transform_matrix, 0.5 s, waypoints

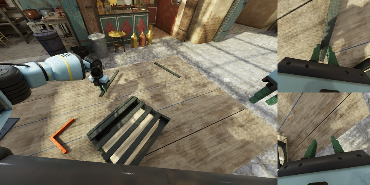R 433 -440 257, 0 0 -100, -9 -100 0, 46. L 626 285 54, 0 0 -100, -18 -98 0, 23. Base. Head 4 49. Camera 196 6 536, 66 5 -75, 7 -100 0
right matrix: 0.996 -0.093 -0.002 0.433 -0.093 -0.996 -0.003 -0.440 -0.002 0.003 -1.000 0.257; gripper: 0.046
left matrix: 0.983 -0.181 0.004 0.626 -0.181 -0.983 0.004 0.285 0.003 -0.004 -1.000 0.054; gripper: 0.023
base: 0.000 0.000 0.000
head: 0.071 0.852

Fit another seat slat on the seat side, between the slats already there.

right matrix: 0.996 -0.093 -0.002 0.432 -0.093 -0.996 -0.003 -0.440 -0.001 0.003 -1.000 0.257
left matrix: 0.994 -0.105 0.005 0.620 -0.105 -0.994 0.004 0.276 0.005 -0.004 -1.000 0.146; gripper: 0.000
